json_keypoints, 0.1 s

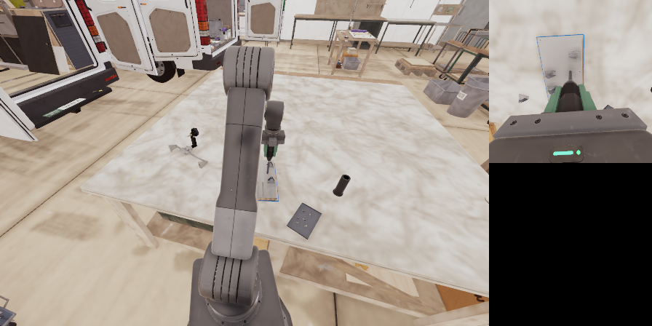R 574 -222 160, -1 0 -100, -14 -99 0, 32. Base. Camera -86 -12 736, 73 -10 -68, -13 -99 0
{"arm": {"points": [575.2, -221.7, 280.0, 577.8, -195.9, 160.0, 570.5, -247.7, 160.1]}, "base": [0.0, 0.0, 0.000]}

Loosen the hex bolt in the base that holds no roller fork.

{"arm": {"points": [576.1, -221.0, 279.2, 576.4, -211.3, 159.2, 573.6, -231.1, 159.3]}, "base": [0.1, 0.2, 0.000]}
